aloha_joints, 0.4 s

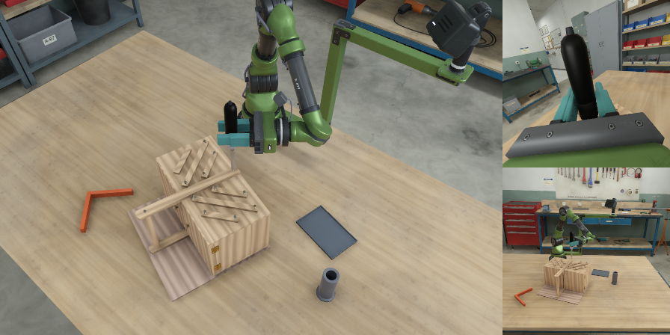R joints -46 16 14 117 -130 135 -96, 327 137 1076, 64 -76 -1, -76 -64 0, 34. Camera 813 622 1745, -50 -41 -76, -63 77 0
[-0.811, 0.278, 0.238, 2.045, -2.261, 2.360, -1.669, 0.36]

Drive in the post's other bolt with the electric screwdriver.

[-0.814, 0.287, 0.234, 2.047, -2.268, 2.368, -1.663, 0.00]
